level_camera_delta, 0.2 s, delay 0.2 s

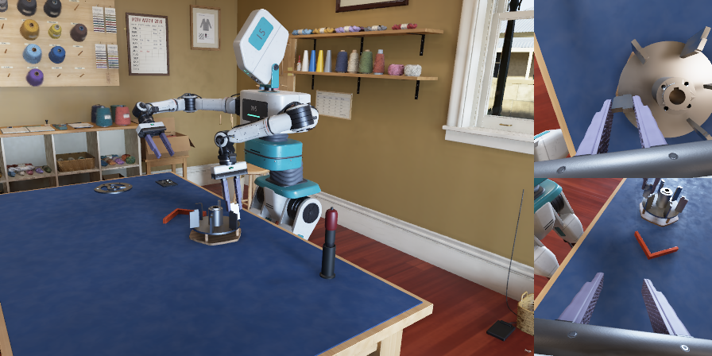R -456 413 1927, 54 71 -46, -65 0 -76, 62. L -111 528 1536, 15 98 -11, -89 8 -46, 33. Base. Camera 622, 1 26 97, 100 -3 0

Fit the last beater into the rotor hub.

R500500500500500500500 L506502496509500515490 B500500500
